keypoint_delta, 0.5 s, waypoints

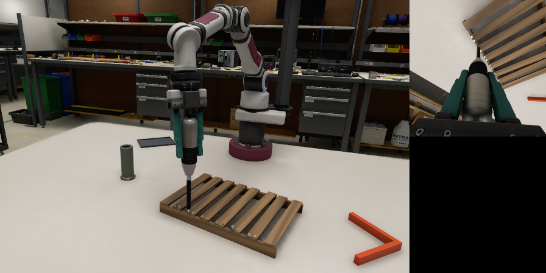R -27 240 629, 7 98 -17, 93 -1 37, 36. Camera 428, 1 31 95, 100 -3 0

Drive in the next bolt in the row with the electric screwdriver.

R500502500510499504491499497
